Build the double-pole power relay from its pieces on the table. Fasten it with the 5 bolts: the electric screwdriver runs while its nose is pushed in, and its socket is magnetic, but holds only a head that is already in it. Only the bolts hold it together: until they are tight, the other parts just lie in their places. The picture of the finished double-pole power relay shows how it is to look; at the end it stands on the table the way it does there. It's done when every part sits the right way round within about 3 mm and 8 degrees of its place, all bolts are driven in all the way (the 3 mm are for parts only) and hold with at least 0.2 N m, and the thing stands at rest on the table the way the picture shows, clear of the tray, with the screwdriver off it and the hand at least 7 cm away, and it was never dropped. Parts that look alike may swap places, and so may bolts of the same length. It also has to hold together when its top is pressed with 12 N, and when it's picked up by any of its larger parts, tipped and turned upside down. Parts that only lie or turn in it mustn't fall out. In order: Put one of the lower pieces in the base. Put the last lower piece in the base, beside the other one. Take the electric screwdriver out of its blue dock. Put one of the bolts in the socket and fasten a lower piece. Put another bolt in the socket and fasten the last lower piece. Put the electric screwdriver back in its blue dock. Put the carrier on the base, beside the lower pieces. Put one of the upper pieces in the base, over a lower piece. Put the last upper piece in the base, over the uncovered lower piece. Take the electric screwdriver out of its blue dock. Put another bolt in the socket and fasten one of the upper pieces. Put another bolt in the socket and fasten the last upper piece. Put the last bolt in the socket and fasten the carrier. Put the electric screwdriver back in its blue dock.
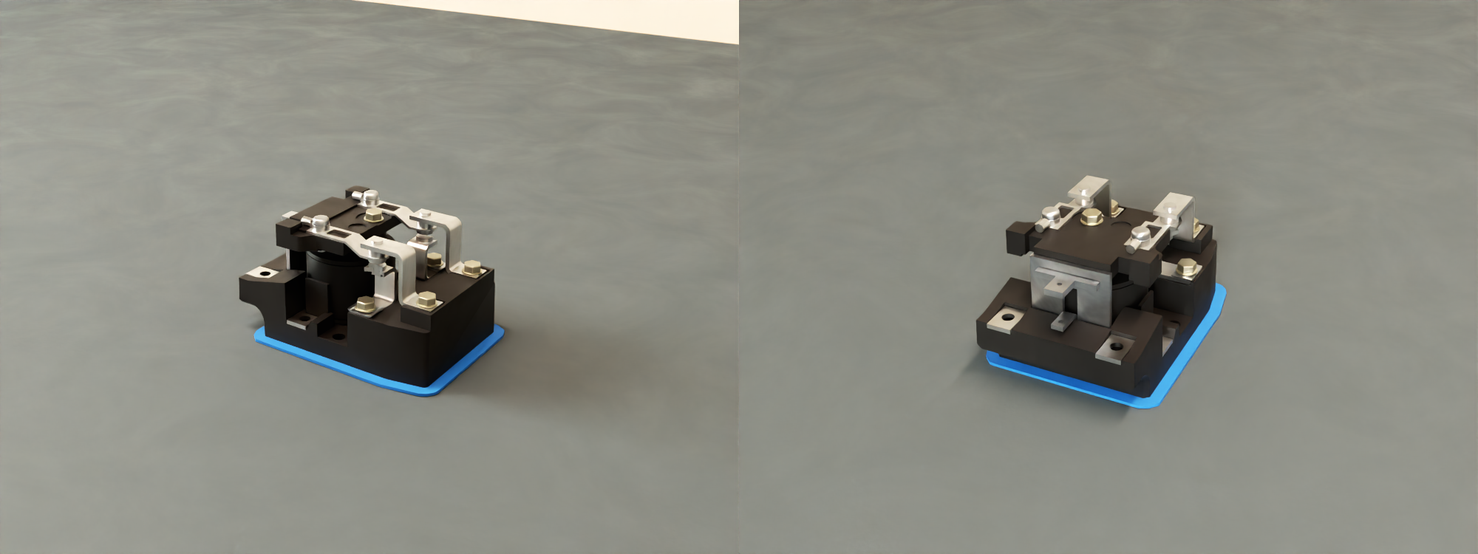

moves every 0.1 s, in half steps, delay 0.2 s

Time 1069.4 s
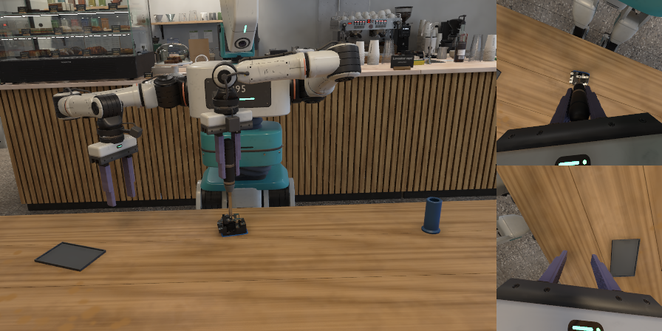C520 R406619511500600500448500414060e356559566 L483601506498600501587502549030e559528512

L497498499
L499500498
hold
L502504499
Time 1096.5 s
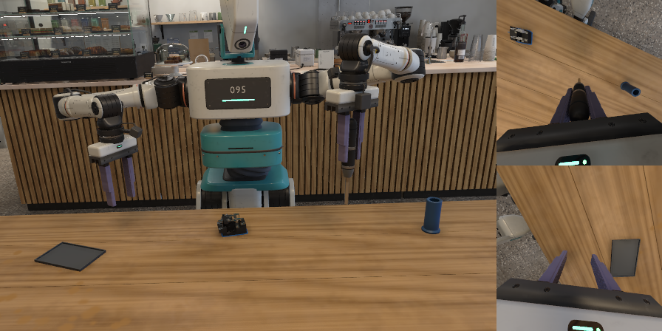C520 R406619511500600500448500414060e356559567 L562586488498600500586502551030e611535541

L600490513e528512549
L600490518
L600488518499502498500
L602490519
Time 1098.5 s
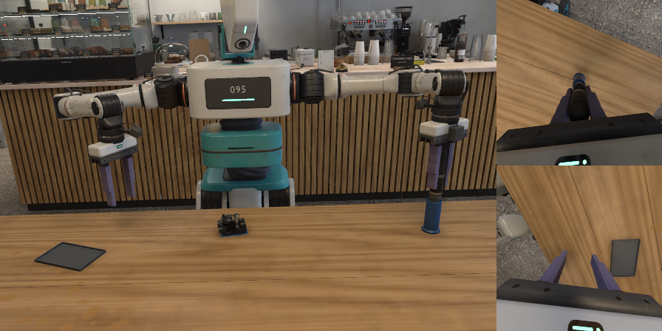C520 R406619511500600500448500414060e356559566 L621610497499600500587501548030e627551571

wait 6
L500504500500500500520
hold
hold
hold
hold
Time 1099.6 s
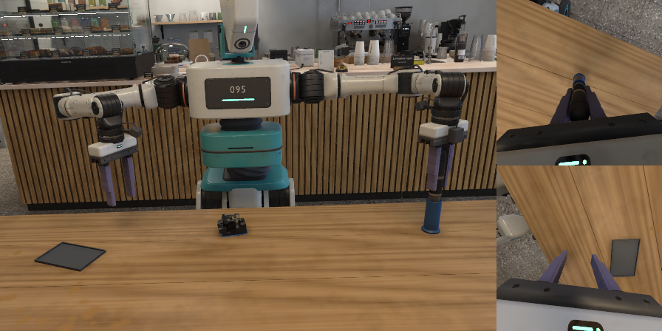C520 R406619511500600500448500414060e356559566 L620611497499600500587501549030e627551571

L500500500
L500492500
L498482501
L497466499
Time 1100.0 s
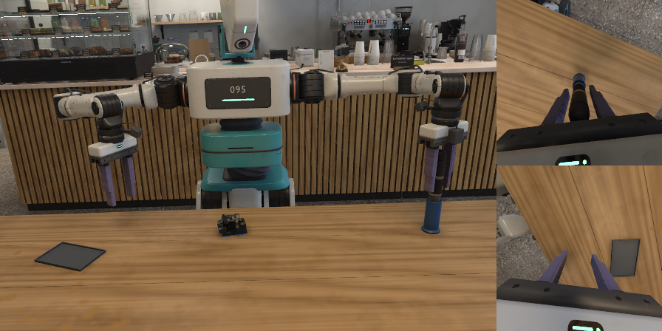C520 R406619511500600500448500414060e356559566 L621611497499600500587501549050e627551571

L499446498
L499428498
L497414499
L498414501
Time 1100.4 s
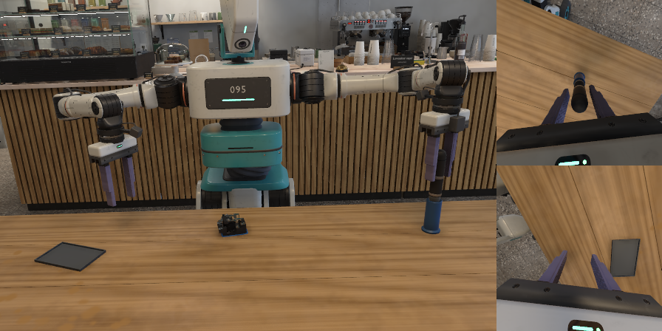C520 R406619511500600500448500414060e356559566 L620602497498600500587501549050e627550570

L501422502
L501440502e493476486
L500460500
L500476500
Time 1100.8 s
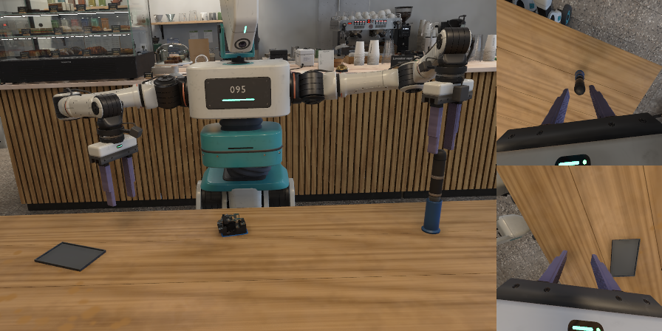C520 R406619511500600500448500414060e356559566 L620584497498600500587502549050e626546566

L500490500
hold
hold
hold
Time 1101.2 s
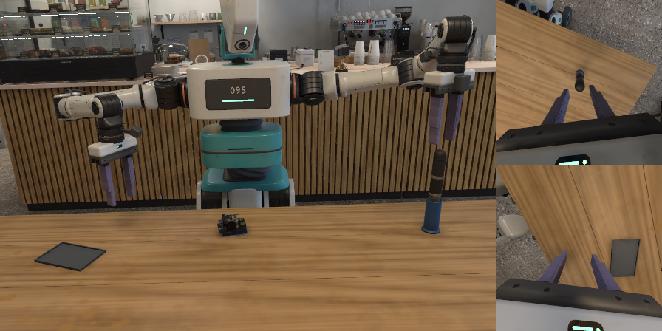C520 R406618511500600500448500414060e356560566 L620579497498600500587501548050e625543565

hold
hold
hold
hold
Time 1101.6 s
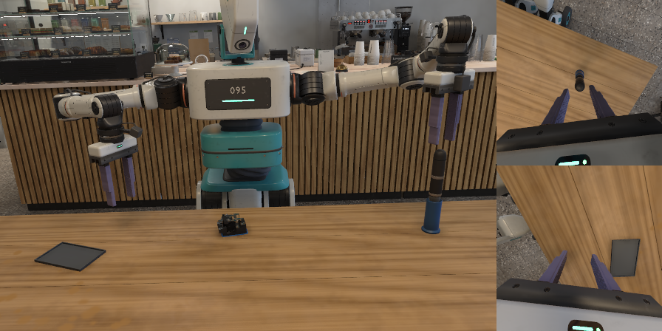C520 R406619511500600500448500414060e356560566 L620579497498600500587501548050e625543564

hold
hold
hold
hold
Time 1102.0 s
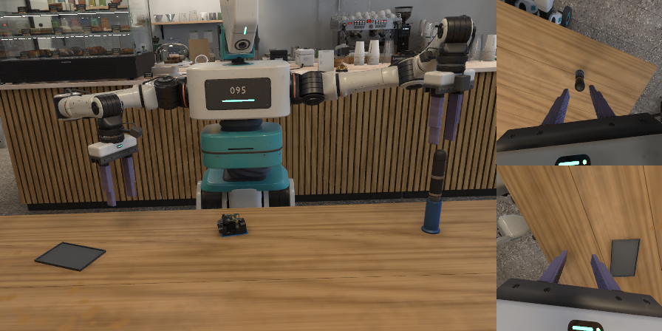C520 R406619511500600500448500414060e356560566 L620579497499600500587501548050e625543564

done
